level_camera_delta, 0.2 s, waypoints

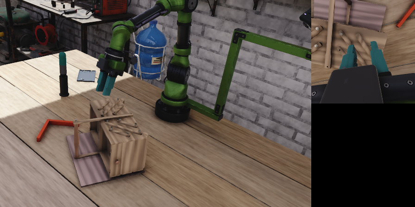R -136 485 927, -21 95 -24, -72 1 69, 29. Camera 708, 6 49 87, 99 -12 0

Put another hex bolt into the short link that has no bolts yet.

R482483548502508497500
